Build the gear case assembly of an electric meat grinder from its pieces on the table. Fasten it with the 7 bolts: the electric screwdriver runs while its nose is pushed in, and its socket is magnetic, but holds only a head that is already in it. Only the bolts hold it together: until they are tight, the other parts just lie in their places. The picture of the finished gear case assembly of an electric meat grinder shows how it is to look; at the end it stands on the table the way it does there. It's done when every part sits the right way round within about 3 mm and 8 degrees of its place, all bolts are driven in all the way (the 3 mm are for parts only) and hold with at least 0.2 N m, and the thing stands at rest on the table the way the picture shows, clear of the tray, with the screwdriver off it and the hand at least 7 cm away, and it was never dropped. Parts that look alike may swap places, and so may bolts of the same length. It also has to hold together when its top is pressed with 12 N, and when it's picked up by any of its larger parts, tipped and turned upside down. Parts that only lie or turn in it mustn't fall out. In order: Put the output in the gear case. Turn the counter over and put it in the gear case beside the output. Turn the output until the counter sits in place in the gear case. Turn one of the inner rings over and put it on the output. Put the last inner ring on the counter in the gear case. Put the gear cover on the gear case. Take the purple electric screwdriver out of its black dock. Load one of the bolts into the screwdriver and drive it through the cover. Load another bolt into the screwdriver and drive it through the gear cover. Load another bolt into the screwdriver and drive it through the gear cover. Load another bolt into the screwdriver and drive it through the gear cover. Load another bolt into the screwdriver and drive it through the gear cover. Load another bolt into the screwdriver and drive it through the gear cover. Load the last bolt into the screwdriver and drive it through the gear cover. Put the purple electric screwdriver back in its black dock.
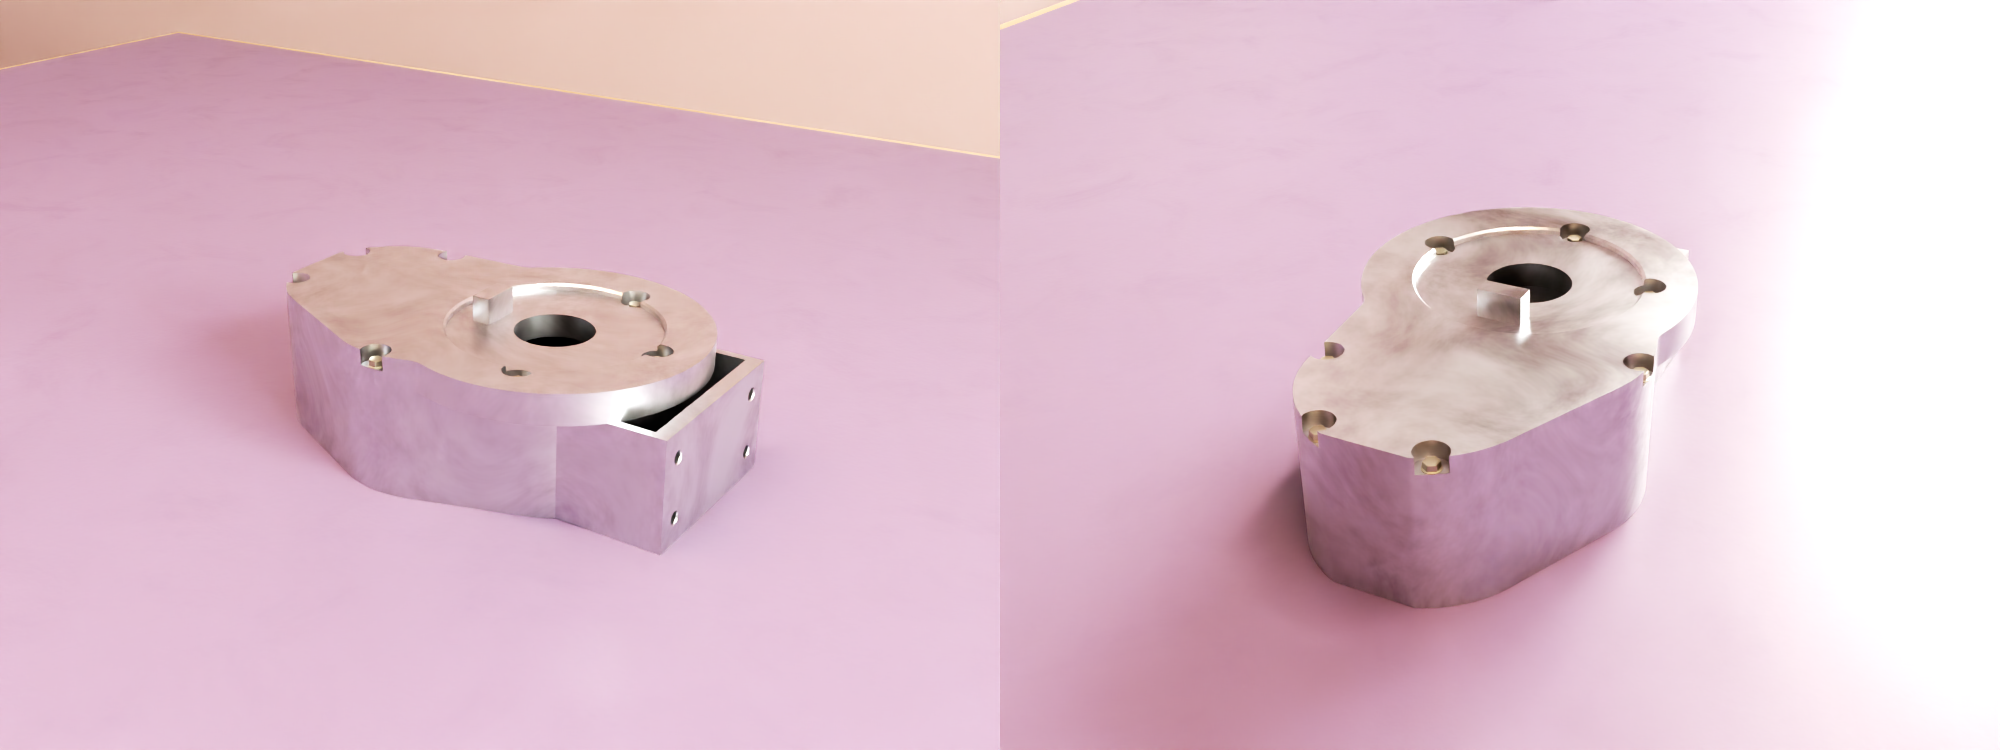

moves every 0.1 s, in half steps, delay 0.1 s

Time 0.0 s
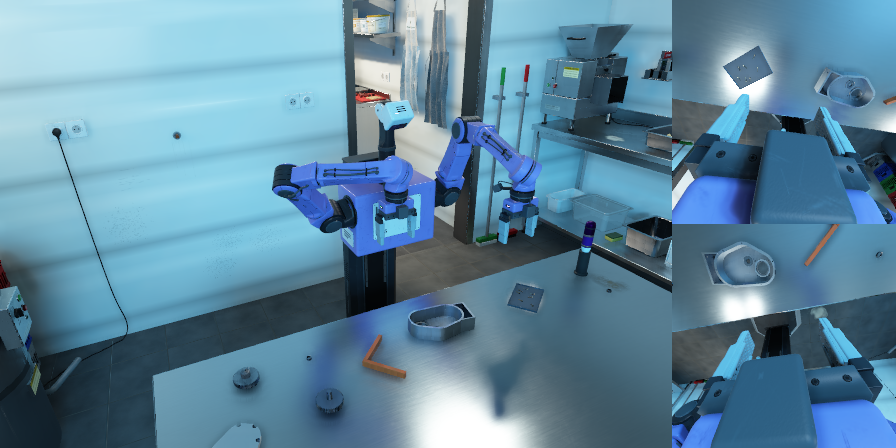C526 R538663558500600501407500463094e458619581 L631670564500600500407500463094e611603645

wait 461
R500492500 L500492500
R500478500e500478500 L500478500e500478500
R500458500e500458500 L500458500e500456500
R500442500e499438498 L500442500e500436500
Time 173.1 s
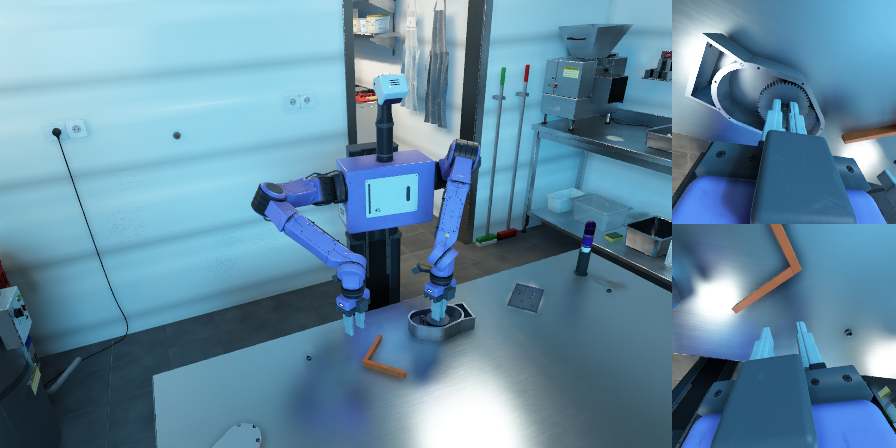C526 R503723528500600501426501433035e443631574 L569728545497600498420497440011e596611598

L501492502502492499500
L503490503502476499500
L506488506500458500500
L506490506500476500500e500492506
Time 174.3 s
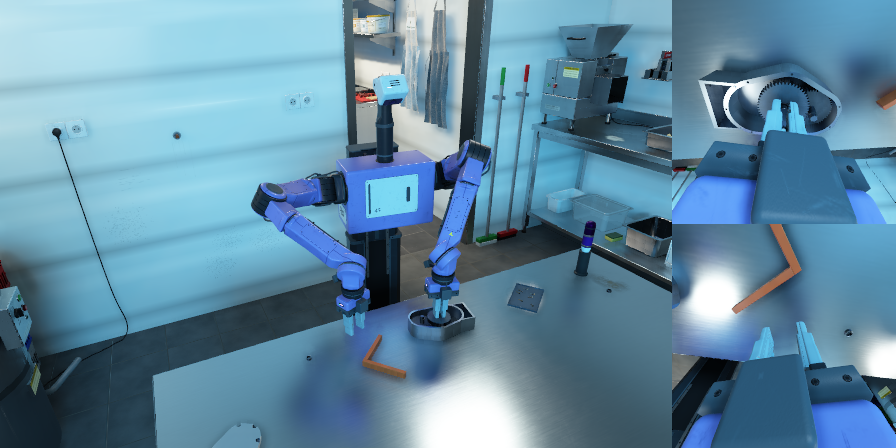C526 R503723528500600501426501433035e443631574 L570727546497600501400497504011e607615596

L500496500501584502500
L498496501501562502500
L497496499500544500500
L497496497500532500500
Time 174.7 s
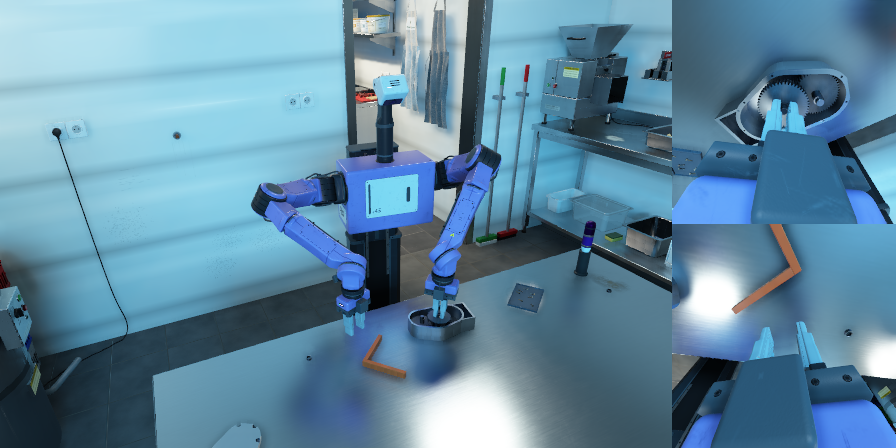C526 R503723528500600501426501433035e443631574 L571727546498600503413497549011e612618595

L495496498500526500500
L496498499498524501500
L498498501498522501500
L496496501500522500500
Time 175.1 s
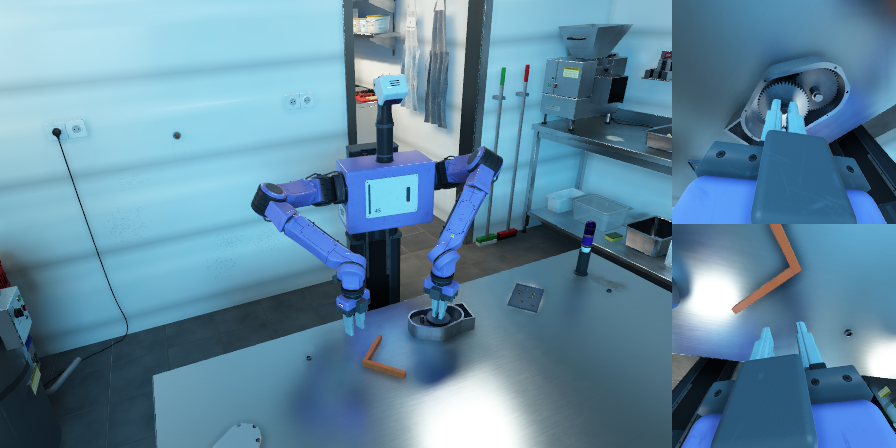C526 R503723528500600501426501433035e443631574 L570727546498600502422497563011e612619595

L496496499500522500500
L496496499500518500500
hold
L496496501501504502500
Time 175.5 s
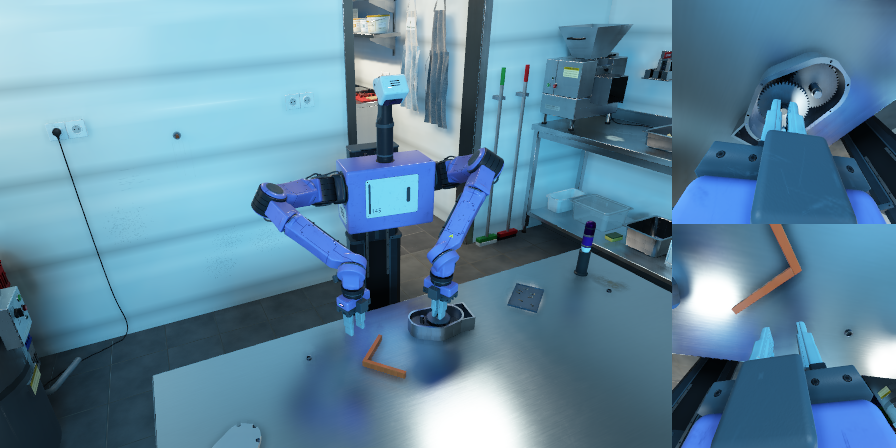C526 R503723528500600501426501433035e443631574 L570727545499600502430498572011e613620595

hold
hold
hold
hold
hold
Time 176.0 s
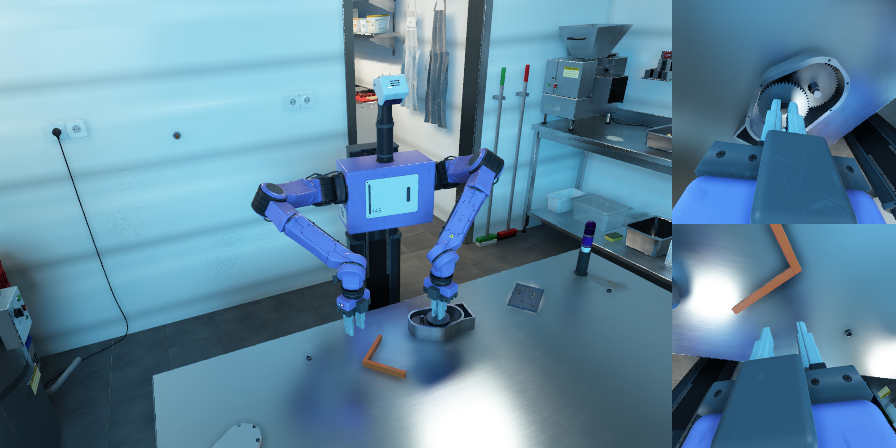C526 R503723528500600501426501433035e443631574 L570727545499600503431497573011e613620595

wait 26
L499496503501492502500
L501496504499478503500
L504496505499472503500
L504496505499474503500e508492505
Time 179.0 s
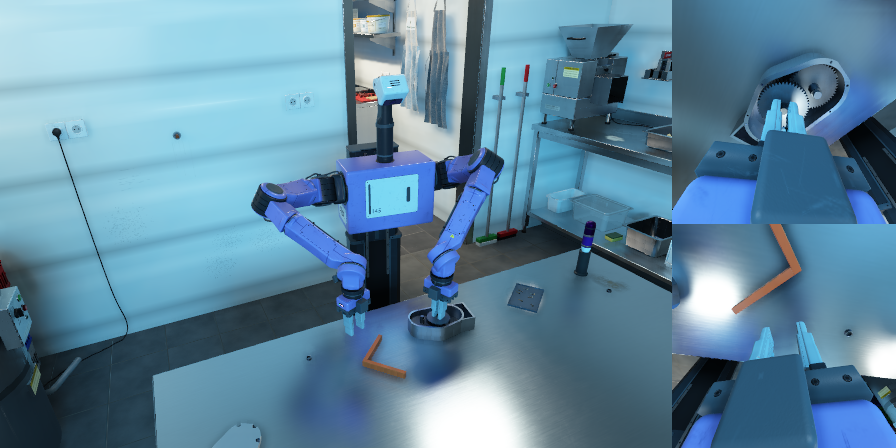C526 R503723528500600501426501433035e443631574 L570727546498600502425497566011e613619595

L506496504499504503500
L503496503499544503500
L503496501501578502500
L501496502501594502500
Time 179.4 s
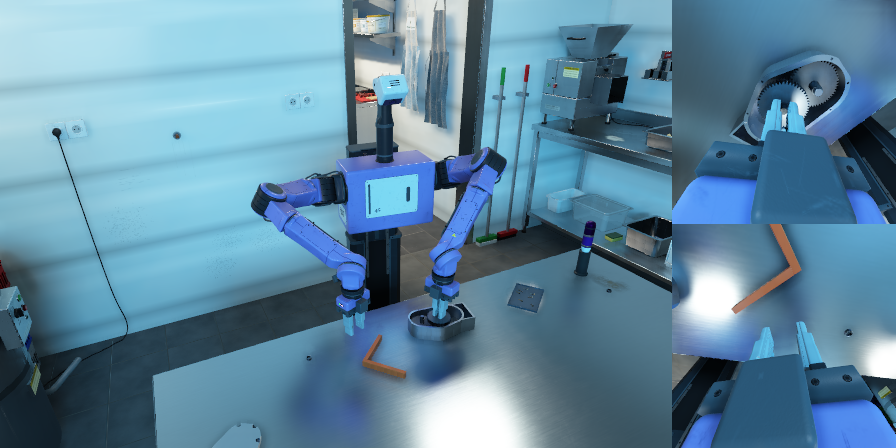C526 R503723528500600501426501433035e443631574 L571727546497600502438496578011e616620595

L498496501500598500500
L498496501498600501500e528532496
L500498500498602501500
L501498502501602502500
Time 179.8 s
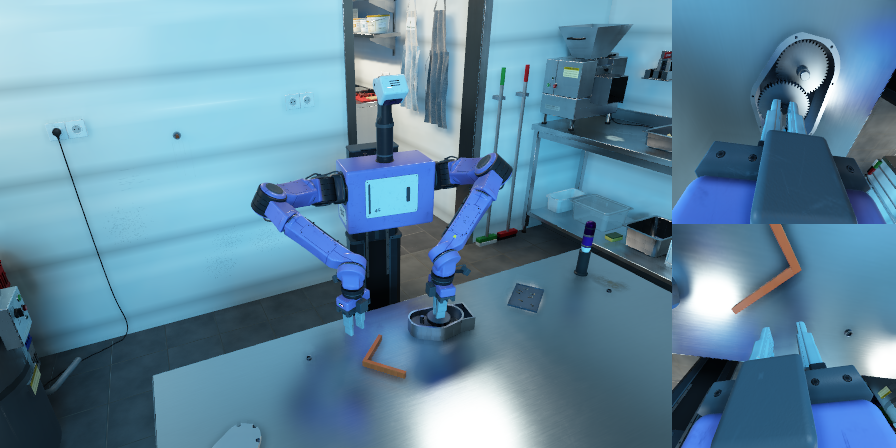C526 R503723528500600501426501433035e443631574 L571727546498600504493496600011e621626594

L501498502501592502500
L499496503500578500500
L498496501500558500500
L498496501500542500500
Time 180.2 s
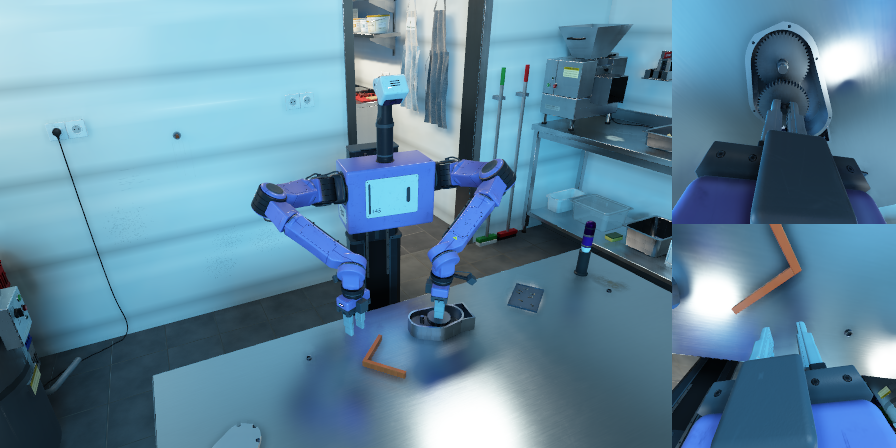C526 R503723528500600501426501433035e443631574 L571727546500600504541496591011e623629594

L497496499500530500500e508514497
L499496498500526500500
L499498496500524500500
L497496497500524500500
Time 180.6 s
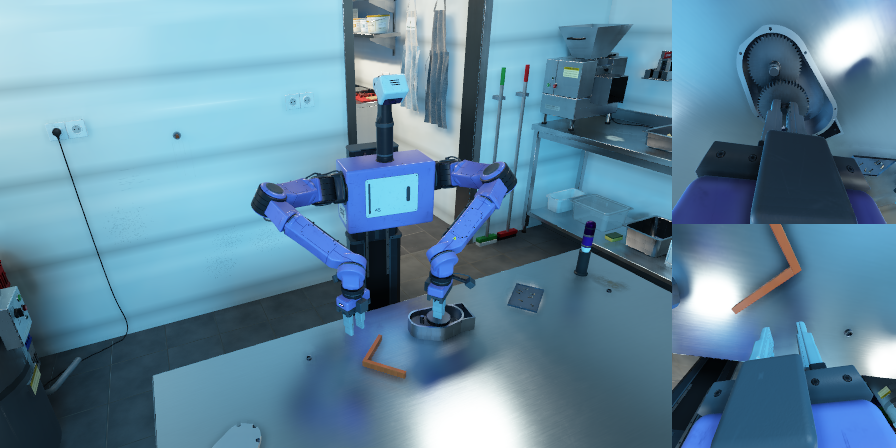C526 R503723528500600501426501433035e443631574 L571727546501600504556496583011e624632593

L497496499500522500500
L496496499498522501500
L497496499498518501500
hold
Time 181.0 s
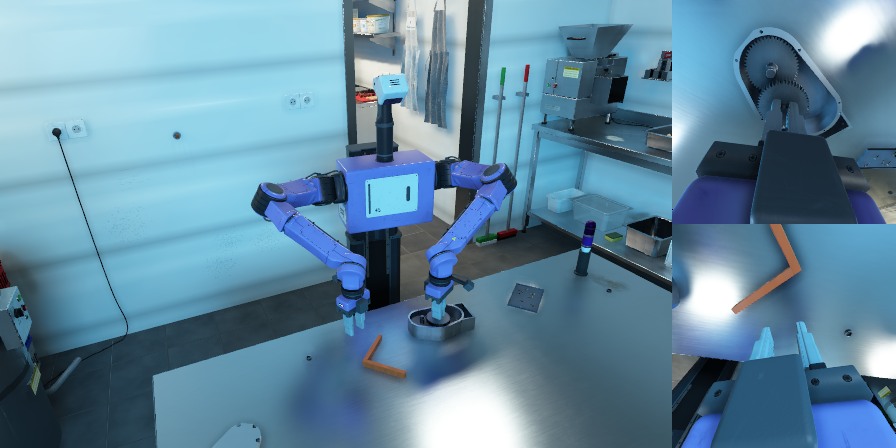C526 R503723528500600501426501433035e443631574 L570727545501600503566496575011e624633593

hold
hold
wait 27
L498498501500502500500
hold
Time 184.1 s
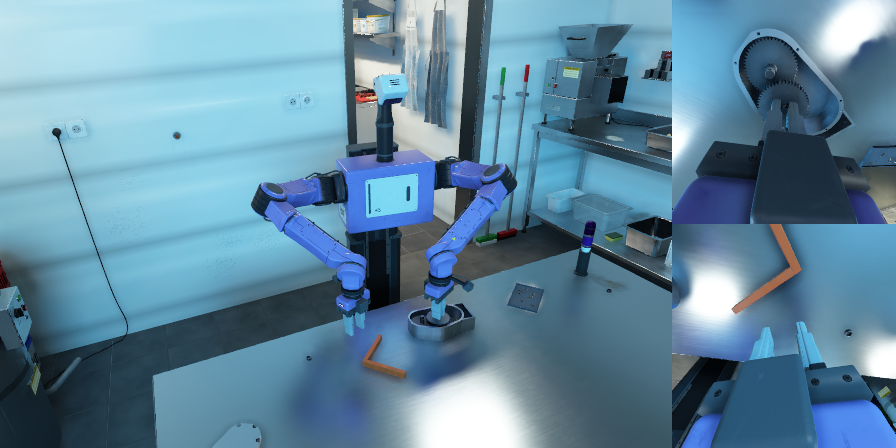C526 R503723528500600501426501433035e443631574 L570727545501600503568497574011e624633593

L498500501
L501500502
L501502502500498500500
L501500502500496500500
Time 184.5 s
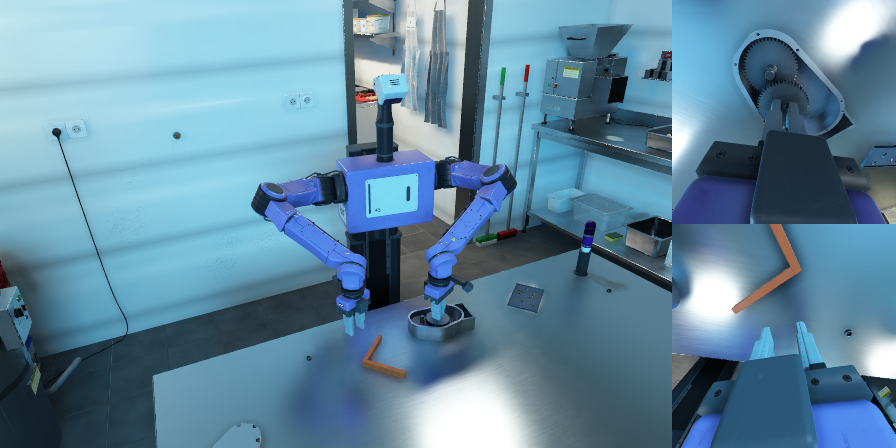C526 R503723528500600501426501433035e443631574 L570727545501600503568497573011e624633593

L499498503500494500500
hold
L498498501502504499500
L498498501502510499500
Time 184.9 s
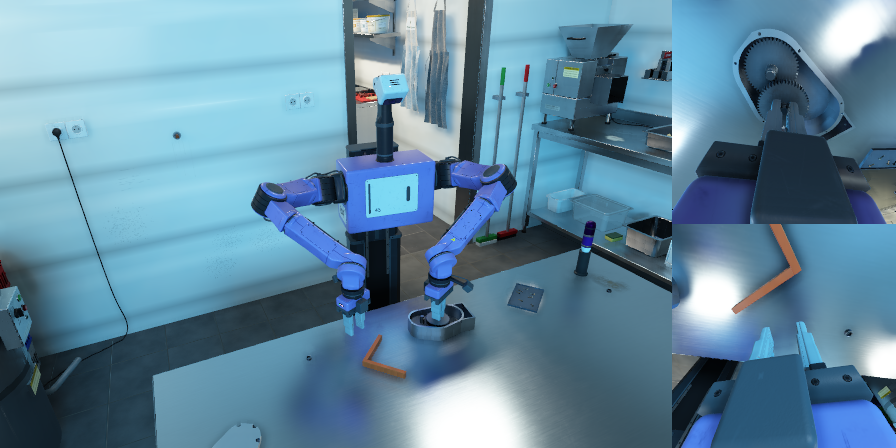C526 R503723528500600501426501433035e443631574 L570728545501600504567496575011e624633593

L500498500500514500500
hold
L500498500501500502500
L501498502501492502500
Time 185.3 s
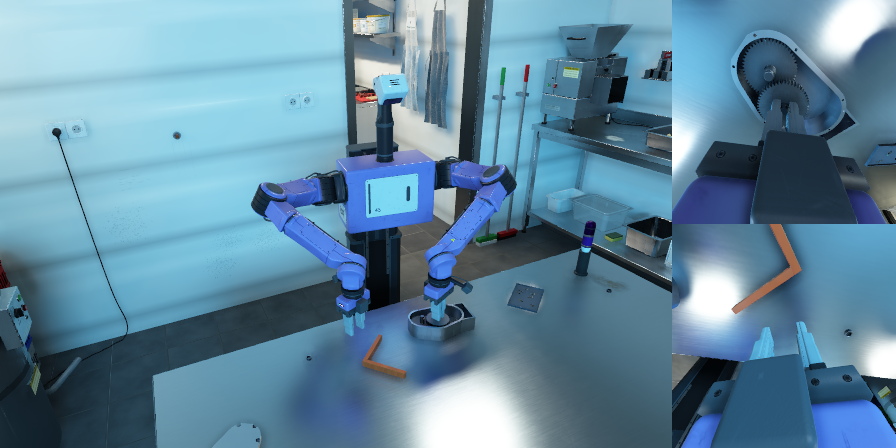C526 R503723528500600501426501433035e443631574 L570728545502600504571496571011e624633593

L501498502500486500500
L501498502500486500500
L499498503
L499500503502500499500
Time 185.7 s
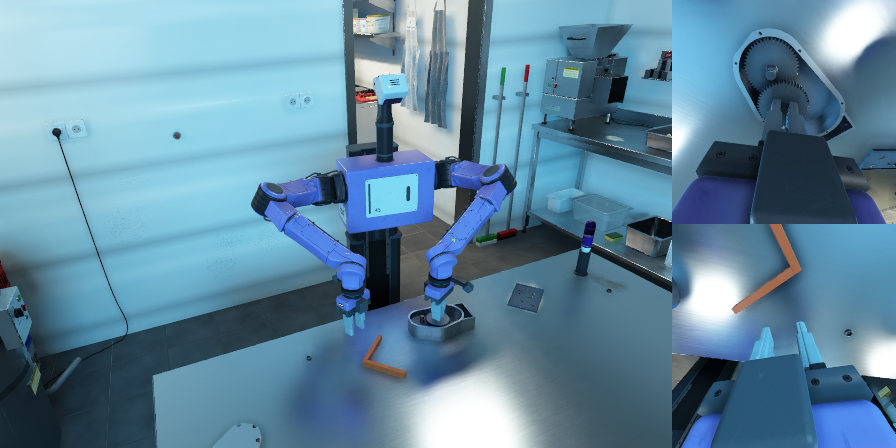C526 R503723528500600501426501433035e443631574 L570728545501600504565497576011e624633593

L499502503502508499500
L501504502
L501504502500506500500
hold
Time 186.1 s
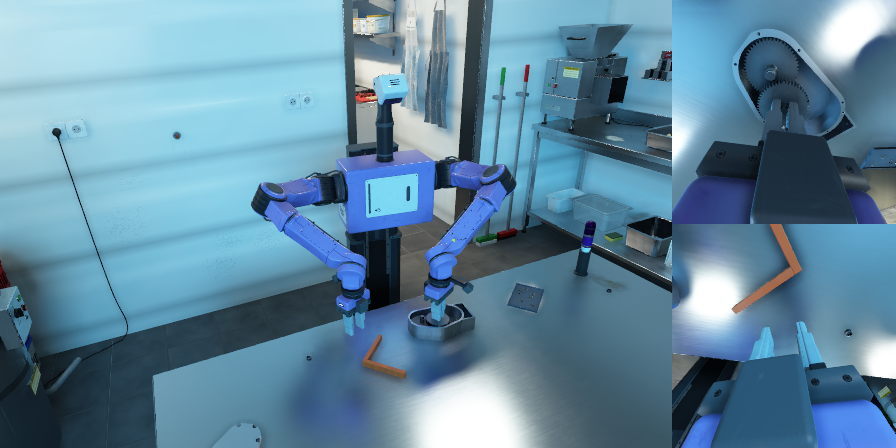C526 R503723528500600501426501433035e443631574 L570728545501600504568497574011e624633593

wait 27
L501500502
L501496502502498499500
L501494502502496499500
hold
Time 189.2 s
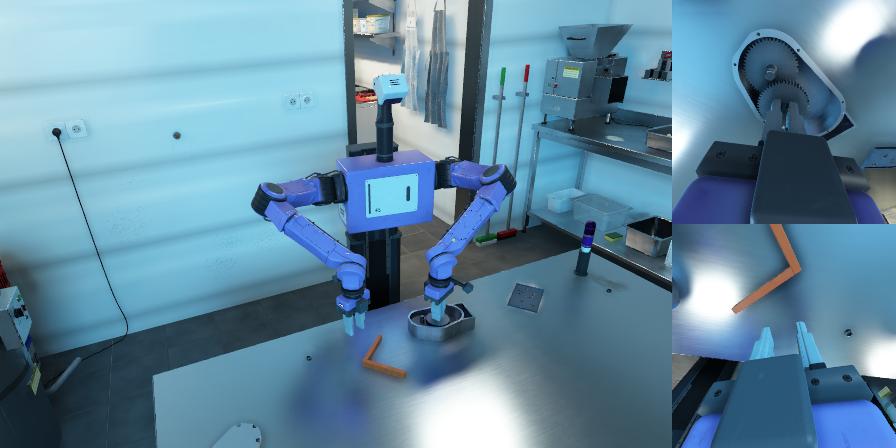C526 R503723528500600501426501433035e443631574 L570728545501600504567496574011e624633593

hold
L499496503500496500500
L498498501500498500500
L498498501500504500500
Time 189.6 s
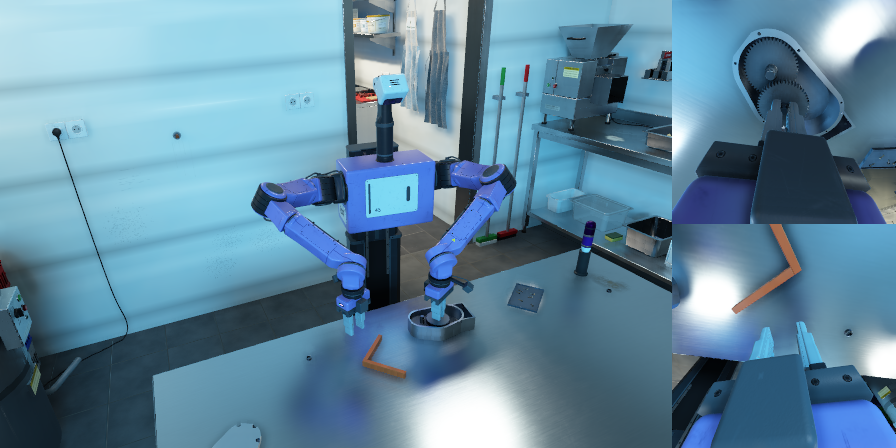C526 R503723528500600501426501433035e443631574 L570728545501600504566496575011e623633593

L500498500500510500500
hold
L500498500500502500500
L500498500500492500500e504506501
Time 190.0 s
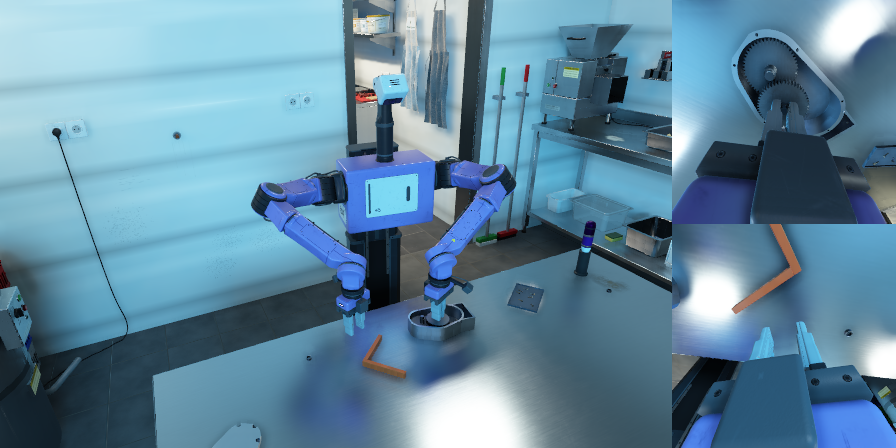C526 R503723528500600501426501433035e443631574 L570728545501600504569496572011e623633593

L501498502500488500500
L501500502500486500500
L499500503500492500500
L498500501500504500500
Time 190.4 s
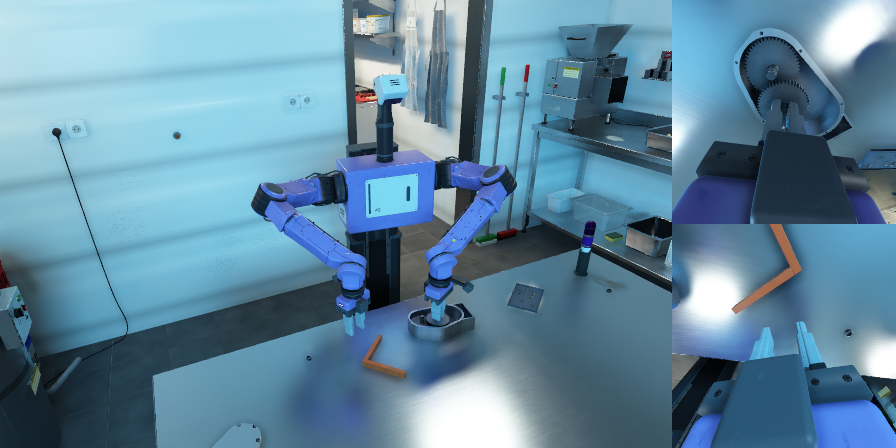C526 R503723528500600501426501433035e443631574 L570728545501600504564496577011e624633593

L498500501500514500500
L498500501500520500500
L498502501500512500500
L501504502500498500500
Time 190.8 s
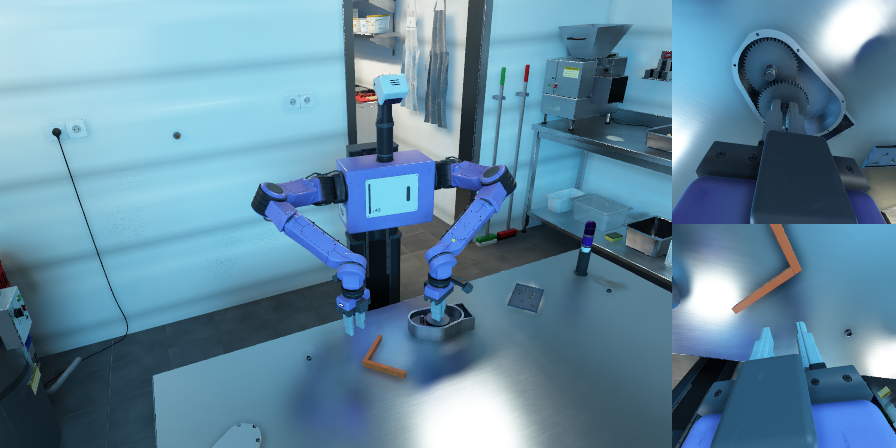C526 R503723528500600501426501433035e443631574 L570728545502600504570496571011e624634593

L501504502501490502500
hold
hold
hold
